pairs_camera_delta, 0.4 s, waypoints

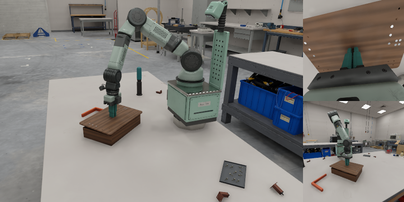R -214 74 1317, -6 91 40, 48 -33 81, 7. Camera 659, 1 -93 -37

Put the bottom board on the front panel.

position x=-1 y=+3 z=+2 rotation rx=+0.2 ry=-0.9 rz=+0.1 grip=-7
